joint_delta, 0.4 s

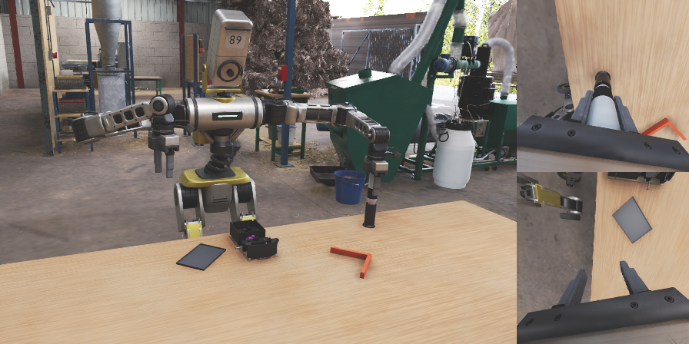R joints 76 67 -58 125 -83 110 -53, 343 -277 258, 0 -2 -100, 94 34 0, 60. L joints 77 82 -82 93 -93 85 -93, 394 479 141, 0 0 -100, 97 -24 0, 36. Torso joints 395. Base. Camera 1658 -474 643, -89 35 -28, 36 93 3

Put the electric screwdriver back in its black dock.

L500499500497500500498520 B500500500
